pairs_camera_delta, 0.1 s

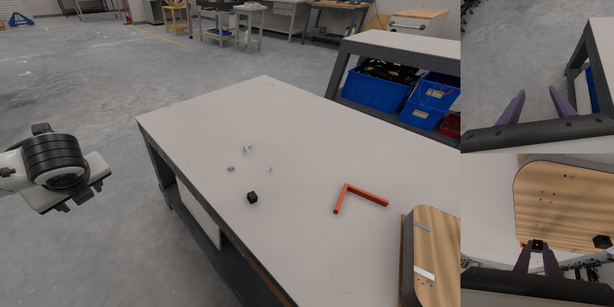R 581 178 467, -59 27 77, -55 56 -62, 26. L -366 106 500, -45 38 81, 62 -51 59, 64. Base. Camera 555, 0 -76 -65

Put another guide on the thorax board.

R: position x=+4 y=+7 z=+5 rotation rx=-1.0 ry=+0.0 rz=+0.4 grip=-26 | L: position x=+0 y=+0 z=+0 | base forward=+0 left=+0 turn_left=+0.0
